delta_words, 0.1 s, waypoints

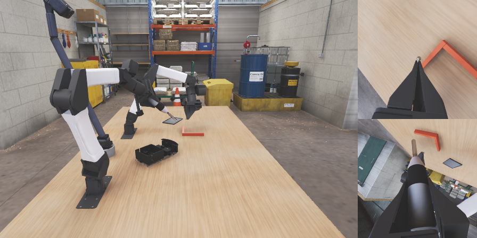R -110 244 1028, 58 50 65, -77 60 22, 36. L 49 384 1269, 11 83 -55, -33 55 77, 2. Camera 498, 0 30 96, 100 1 0

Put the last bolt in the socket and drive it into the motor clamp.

R right 1 up 1 away 1 tipleft 1 close 10 L left 5 up 14 near 58 tipnear 7 ccw 6 tipleft 7 close 2
